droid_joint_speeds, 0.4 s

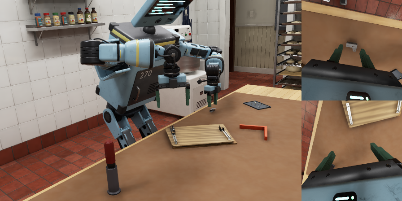R joints 139 56 -111 107 102 -85 -86, 483 -300 992, 0 1 -100, 72 70 0, 110. L joints 85 66 -83 132 67 -83 63, 346 276 810, 0 0 -100, 7 100 0, 53. Torso joints 416. Base. Camera 1176 -1210 1352, -64 71 -29, 75 65 -6

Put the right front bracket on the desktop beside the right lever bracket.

[-0.01, 0.00, 0.00, 0.00, 0.00, 0.01, 0.00, 0.00, 0.02, -0.02, -0.09, -0.03, -0.05, 0.06, 0.10, 0.52, 0.003, 0.000, 0.000, 0.000]
